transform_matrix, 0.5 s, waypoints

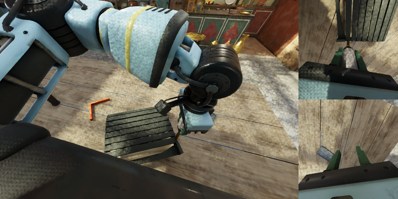R 432 -441 257, -1 0 -100, -89 -46 1, 46. L 357 -50 237, 0 -1 -100, 96 26 0, 34. Base. Head 15 50. Camera 188 20 546, 62 17 -77, 26 -97 0
right matrix: 0.464 -0.886 -0.010 0.432 -0.886 -0.465 -0.001 -0.441 -0.004 0.009 -1.000 0.257; gripper: 0.046
left matrix: -0.264 0.965 0.003 0.357 0.965 0.264 -0.008 -0.050 -0.008 0.001 -1.000 0.237; gripper: 0.034
base: 0.000 0.000 0.000
head: 0.261 0.874

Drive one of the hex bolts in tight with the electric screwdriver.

right matrix: 0.465 -0.885 -0.010 0.432 -0.886 -0.465 -0.001 -0.441 -0.004 0.009 -1.000 0.257
left matrix: 0.049 0.999 -0.002 0.356 0.999 -0.049 -0.001 -0.054 -0.001 -0.002 -1.000 0.237; gripper: 0.000
head: 0.259 0.874
